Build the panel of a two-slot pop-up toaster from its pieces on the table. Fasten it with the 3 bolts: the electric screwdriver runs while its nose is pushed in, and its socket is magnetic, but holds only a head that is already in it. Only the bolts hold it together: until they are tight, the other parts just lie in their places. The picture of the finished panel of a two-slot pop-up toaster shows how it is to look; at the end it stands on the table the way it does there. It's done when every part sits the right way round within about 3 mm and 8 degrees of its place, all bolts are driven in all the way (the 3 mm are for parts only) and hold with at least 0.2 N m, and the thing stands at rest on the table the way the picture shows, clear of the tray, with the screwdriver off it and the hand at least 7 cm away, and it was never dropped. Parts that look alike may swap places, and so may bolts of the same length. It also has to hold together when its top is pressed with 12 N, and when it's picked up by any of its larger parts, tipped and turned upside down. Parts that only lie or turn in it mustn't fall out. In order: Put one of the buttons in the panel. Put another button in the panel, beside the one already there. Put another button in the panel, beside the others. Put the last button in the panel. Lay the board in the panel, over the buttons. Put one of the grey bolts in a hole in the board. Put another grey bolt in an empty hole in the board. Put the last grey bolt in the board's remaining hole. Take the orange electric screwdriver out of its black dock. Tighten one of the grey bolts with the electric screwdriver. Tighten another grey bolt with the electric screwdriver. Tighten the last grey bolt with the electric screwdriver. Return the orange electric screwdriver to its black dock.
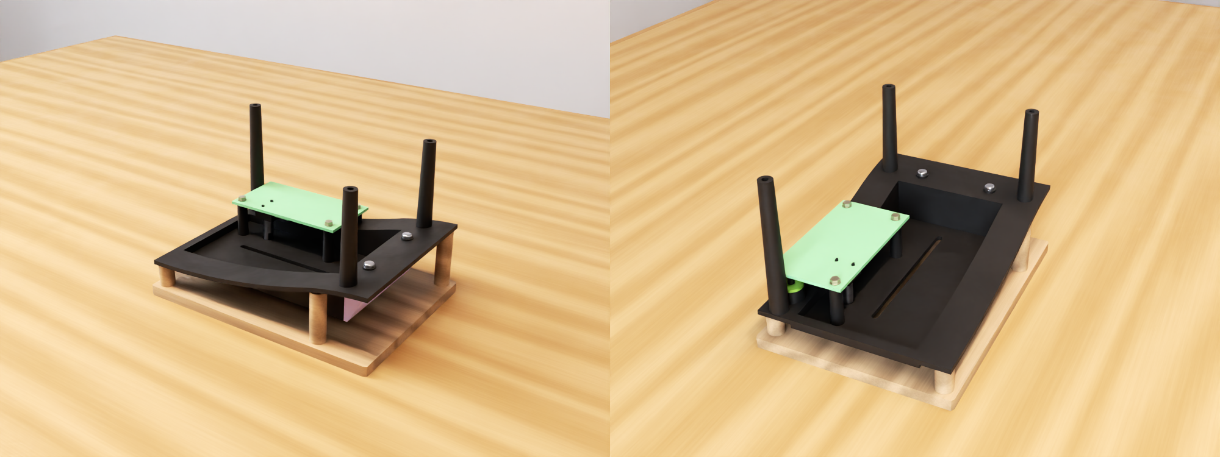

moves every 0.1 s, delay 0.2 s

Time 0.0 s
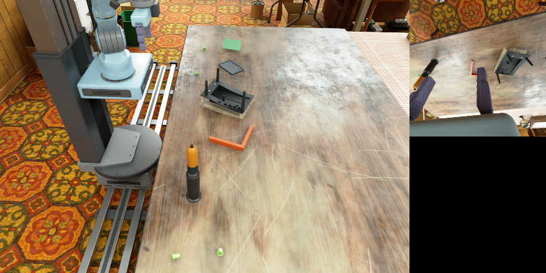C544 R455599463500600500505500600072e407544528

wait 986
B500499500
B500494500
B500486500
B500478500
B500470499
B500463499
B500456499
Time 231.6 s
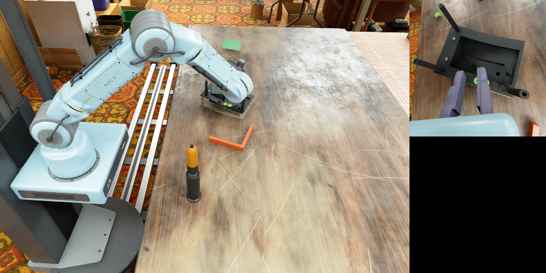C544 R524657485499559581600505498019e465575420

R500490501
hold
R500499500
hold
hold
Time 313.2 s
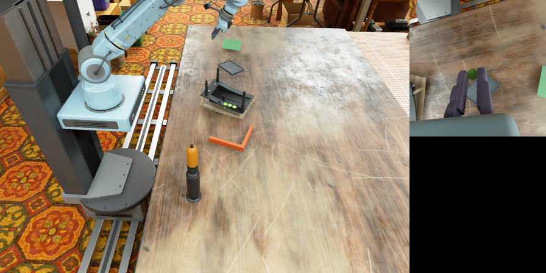C544 R509647573450587499494498600015e470583528

R509498458500467500500
R508500459500467500500
R508501459500467500500
R509502459500468500500
R509500458500468500500
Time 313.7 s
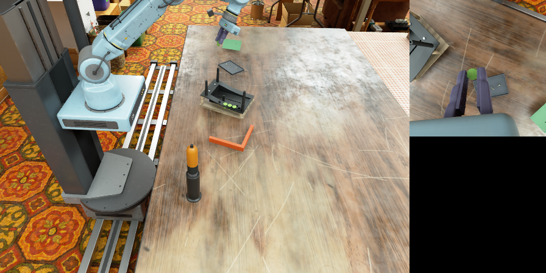C544 R514646551459587472439497579015e469579522

R509499457500468500500
R508501457500468500500
R507504458499469500500
R508507457500468500500
R509509457500468500500e489486472
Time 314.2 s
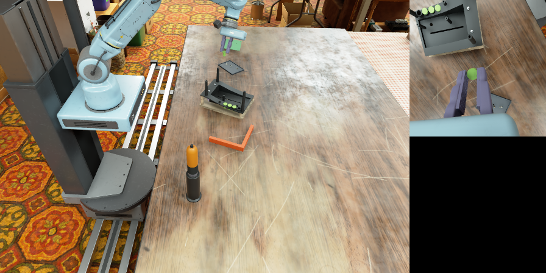C544 R518647527482587453405497531015e464570512

R509509457500469500500
R509509457500469500500
R509511458500469500500
R510513460500469500500
R510514459500469500500
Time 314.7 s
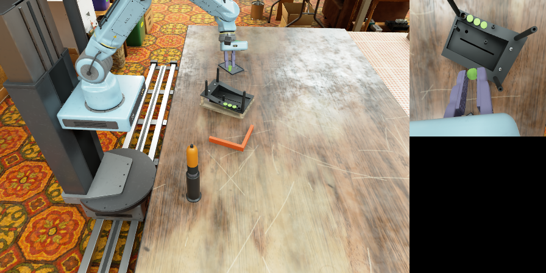C544 R524652504511587451404496472015e457564498

R509514456500468500500
R508516458500470500500
R508519465500474500500
R508524475500482500500e506509475
R507527484501491500500
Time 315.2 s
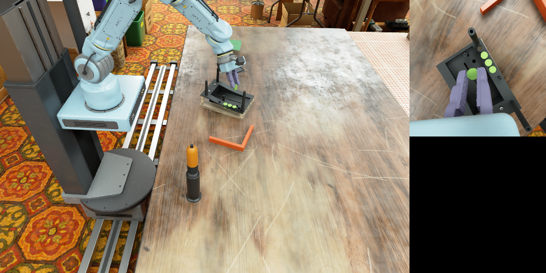C544 R529661482535586464434495425015e453562482

R506523491
R504516495
R503508498
R501503499
hold
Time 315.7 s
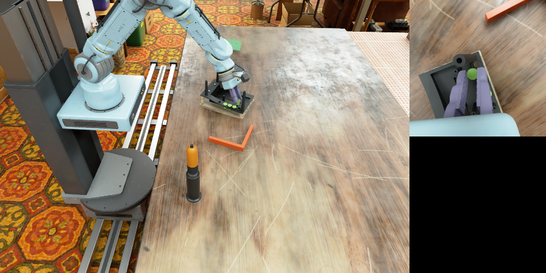C544 R532672477538587467441496420015e459568477

hold
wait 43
R501500499
R501501498
R501503496
R501503496
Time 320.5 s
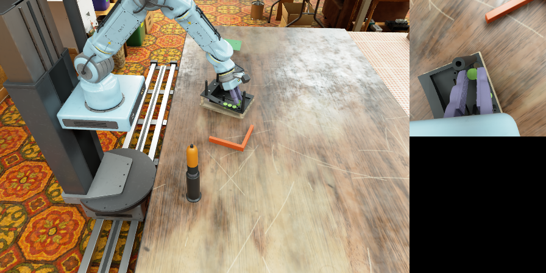C544 R532672476538587467440496420015e459568477

R502504497
R501505498
R501505499
R500505500
R500505500
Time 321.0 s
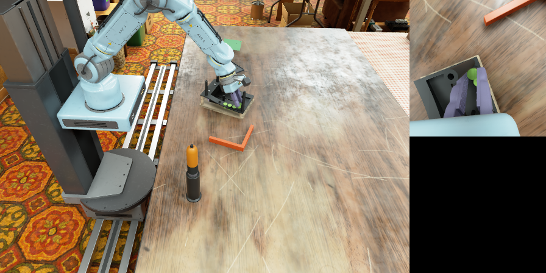C544 R532674475538587467440496420015e460569476

R500506500
R500505500
R500505500
R500504500
hold
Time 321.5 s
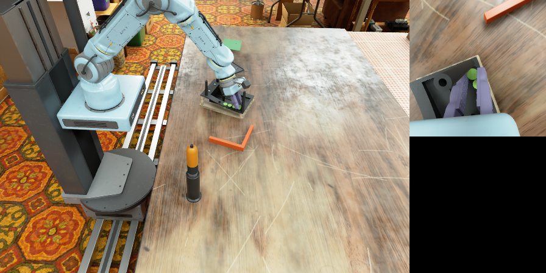C544 R532677475538587467440496420015e462571476

hold
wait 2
Re501495523
hold
R500501500499500500500
hold
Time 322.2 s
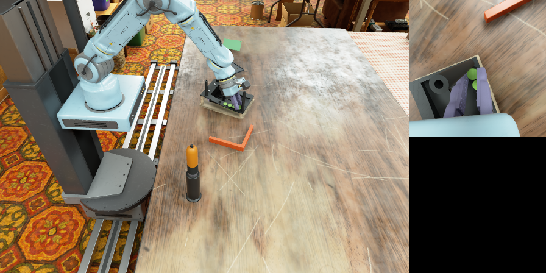C544 R532677475538587467440496420015e462570482

hold
hold
hold
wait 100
R500500499500500500514
R500500499500500500504
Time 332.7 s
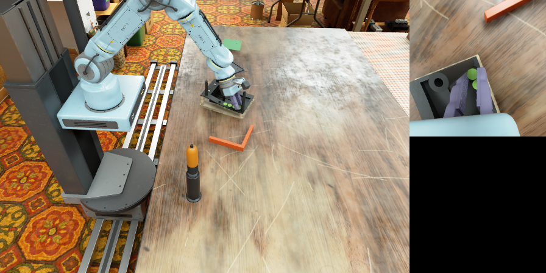C544 R532677475538586467440496420015e462570482

hold
hold
hold
hold
R500498501
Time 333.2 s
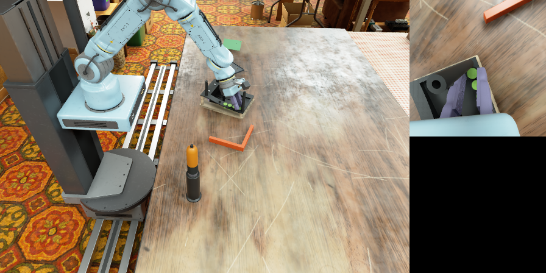C544 R532677475538586467440496420019e462570482

R498494502
R494487505
R489478511
R487471513
R491466510
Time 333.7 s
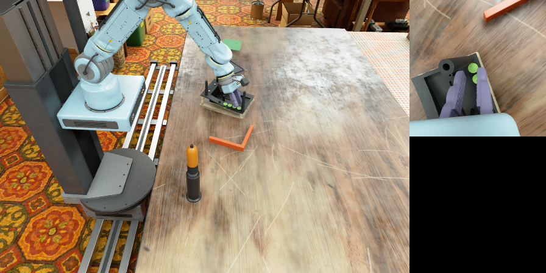C544 R530672477538586467441496420019e458565484

R496469505
R498478502
R500488501
R500495499
hold
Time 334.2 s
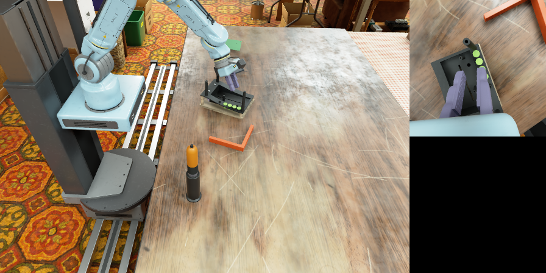C544 R527658480538586467440496420019e449558485

R500500500
hold
Re500498513
hold
hold
hold
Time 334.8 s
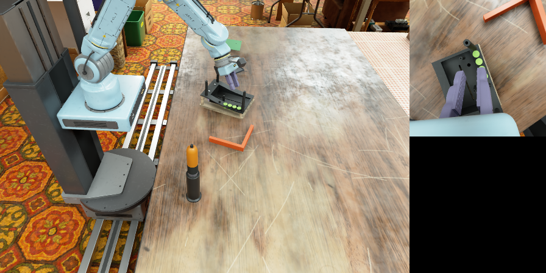C544 R527658480538587467440496420019e449558488

hold
B500505500
B500514500
B500524499
B499532499
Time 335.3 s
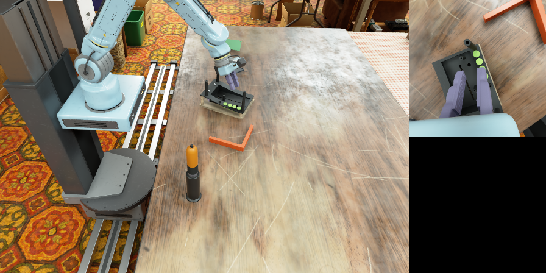C544 R527658481538587467440496420019e449558490

B499540499
B499547499
B499554499
B499559499
B498563499
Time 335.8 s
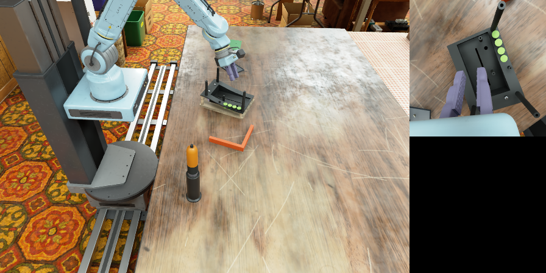C544 R528658502538587467440496420019e450558513

B498565498
B499566498
B498567498
B498565499
B498563499
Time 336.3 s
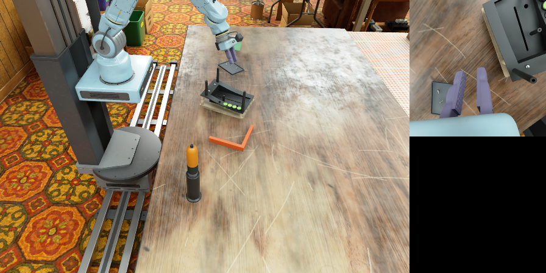C544 R530658536538586467440496420019e451558548

B498560499
B499555499
B498549499
B498541499
B499534499
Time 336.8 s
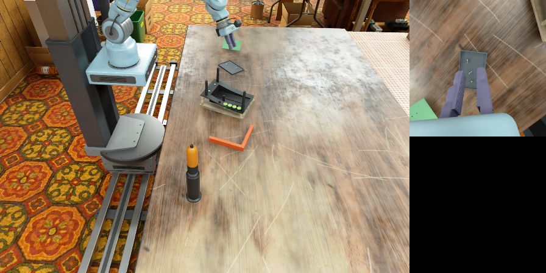C544 R531658568537586467439496421019e452558579

B499525499
B500516499
B500507500
hold
hold
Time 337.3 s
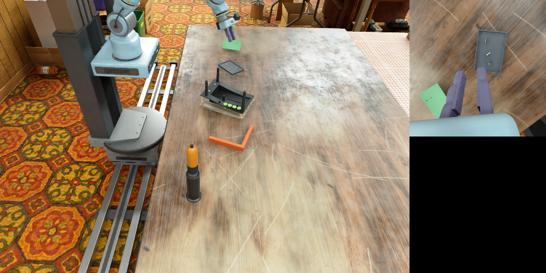C544 R532658582537586466439496421019e453558591

hold
hold
hold
hold
hold
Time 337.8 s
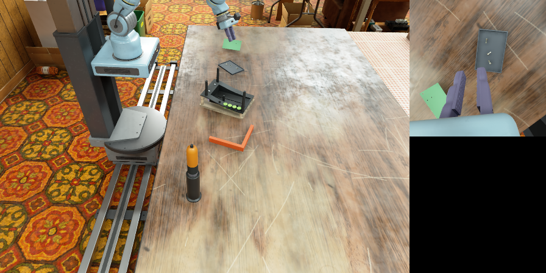C544 R531658582537586467439496421019e453558591

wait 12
R500500502
R499500507498499501500
R497500515496498503500
R495501524493496505500
R494502532491494506500
R494502539489493508500
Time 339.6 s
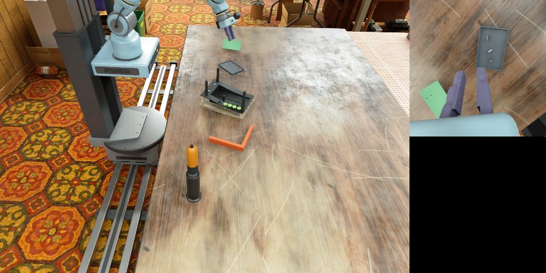C544 R530658586536586464441491420019e454558595

R494502542487493508500
R495502543486493508500
R494502544486493508500
R493502544486493507500
R492503545486492507500
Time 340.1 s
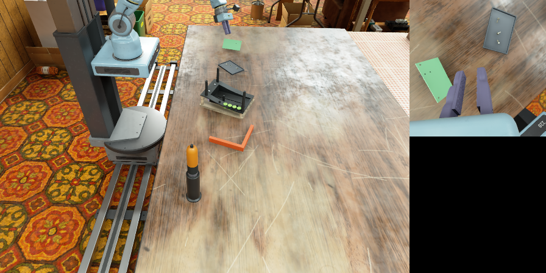C544 R527659608529581449455464418019e459562611

R492503546486492506500
R493505545486493506503
R495509540486493505500
R499515527489495504500
R503520509494497502496
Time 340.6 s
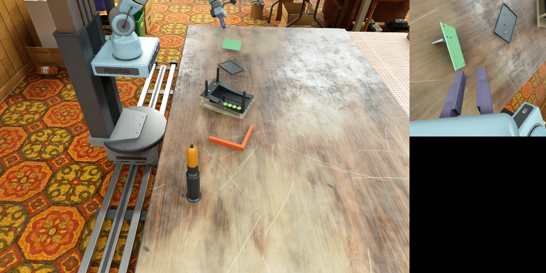C544 R523661633529568433472439426023e463570632

R505520496498499501500
R503516492
R502510495
hold
R500501499
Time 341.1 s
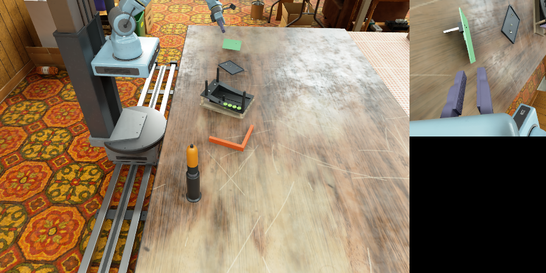C544 R524670635529564429477432430018e468577637

hold
hold
hold
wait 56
R501502498
R503506496
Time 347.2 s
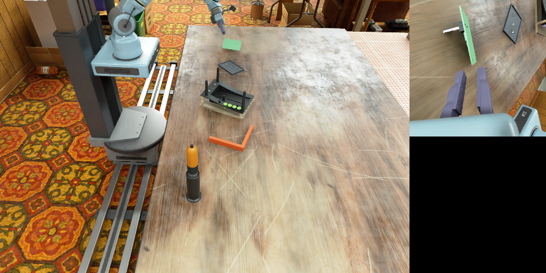C544 R524671635529564429477433430018e468577636

R505511492
R506515489500499500500
R505515488
R504513489
R503509492
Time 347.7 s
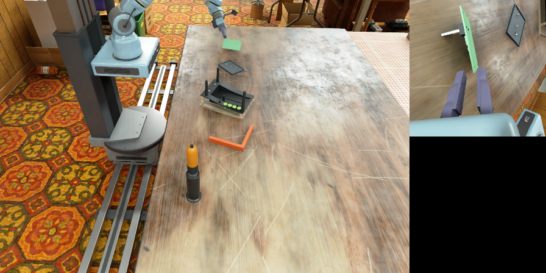C544 R527676630530564429477432430018e471580635

R502506495500500500482
R501503498
R501501499
hold
hold
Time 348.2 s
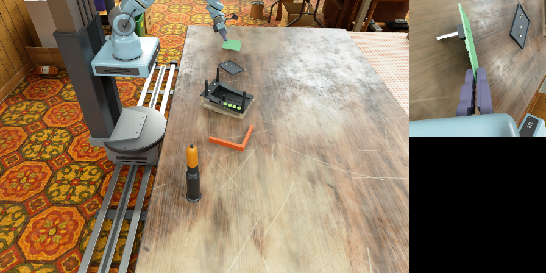C544 R528679628530564429477432430002e473582635

hold
hold
hold
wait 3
Re492498516
hold
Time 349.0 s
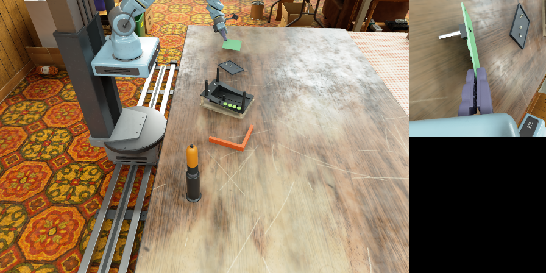C544 R528679628530564429477432430002e473582635

hold
hold
hold
hold
hold
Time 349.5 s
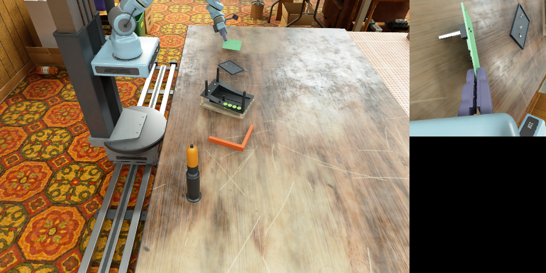C544 R528679628530564429477432430002e471581639

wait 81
R500496500
R500491500
R499481500501502501500
R499470500501506502500
R500471500503515505500
R502484500506524508500
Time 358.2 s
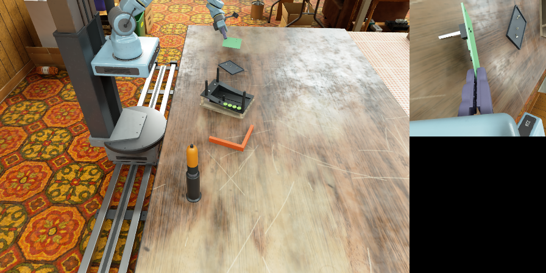C544 R528673628528564429476433430002e468577637

R504494499507528510500
R504496498508529510500
R503496497509530509500
R502496497510530508500
R502497498510530507500
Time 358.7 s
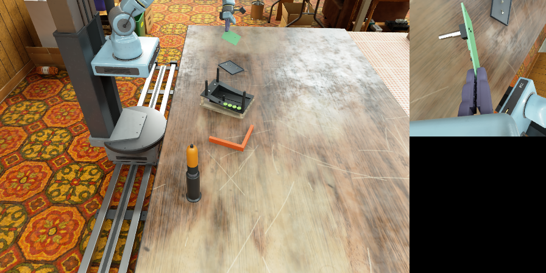C544 R529666628485574435456436438002e476584632

R503497498511529507500
R504496498512529507500
R503496498512529506500
R502496498512529505500
R502495499513529504500
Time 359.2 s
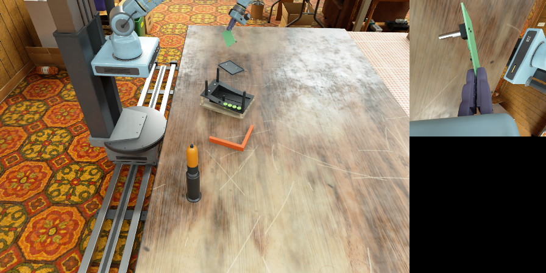C544 R530664627447580471434440455002e485593621

R503494498513530503500
R503495498513530502500
R502495498514529500500
R501495498514529499500
R501495498514529499500
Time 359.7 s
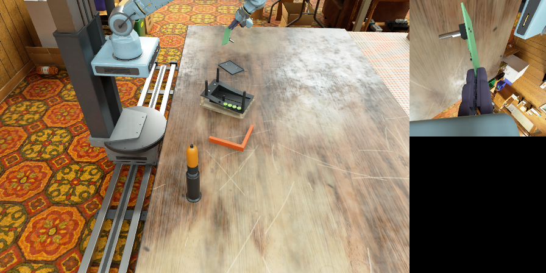C544 R532661626440577523420443482002e486592604

R502496498514529498500
R502496497514529496500
R502495497514530495500
R502496497513529495500e480478487
R502496498513529494500
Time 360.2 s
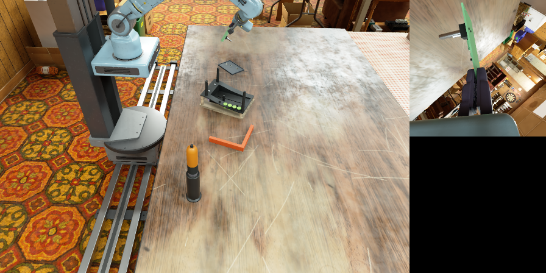C544 R533658625468566568416448512002e478581591

R502497498512528492500
R502499498512528491500
R500509499509523493500
R498523498505514496500
R499526499
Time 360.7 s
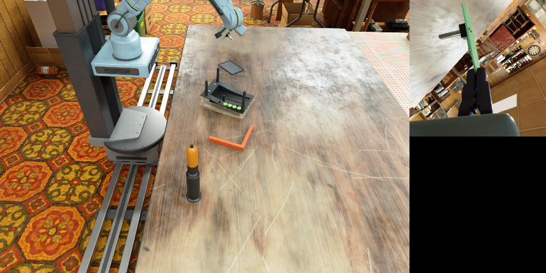C544 R535657624518547586423452542002e470573585

R500521500501502500500
R499511501
R499505500
hold
R500500500
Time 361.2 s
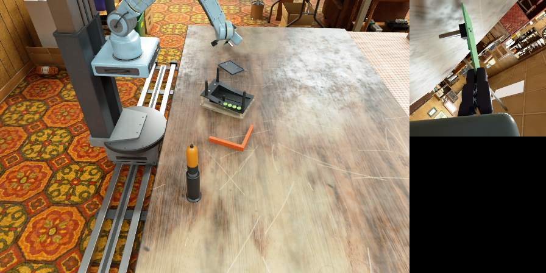C544 R534666624527544586426452548002e473578583

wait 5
R500501500
R501503500
R501505501
R501506501
R500505501
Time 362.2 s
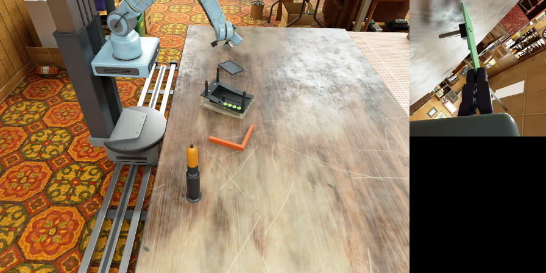C544 R535667624527544586426452548002e474579583

R500504500
R500500500
hold
hold
hold
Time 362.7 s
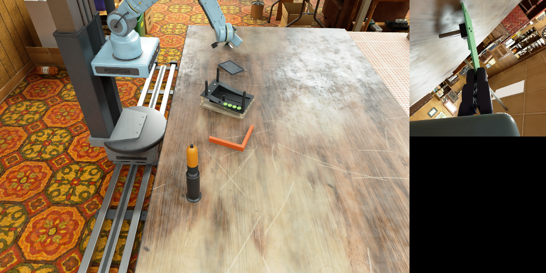C544 R535669624527544586426452547002e475579582

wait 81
R500500500500500500514
R500500500500500500512
hold
hold
hold
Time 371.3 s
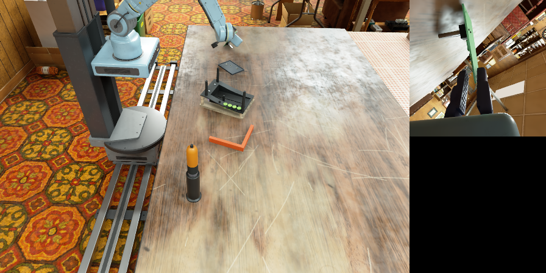C544 R535669624527544586426452548018e475579582

R498496499
R495491496
R493481490499498500500
R493474485497496501540
R493477488491488502540
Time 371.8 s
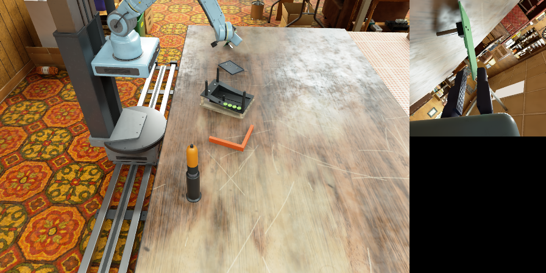C544 R533666623526544586426452547018e472576582

R494487496486479503540
R496496503482475503532
R497499504481474502500
R497499504481474500500
R496500504480474499500
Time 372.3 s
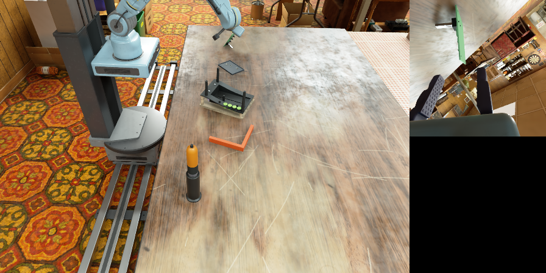C544 R530658620498563577415458532067e470572588

R495500505480474498500e504500529
R496500504480475497500
R496500504480475495500
R495500504480476494500
R495499505480476493500
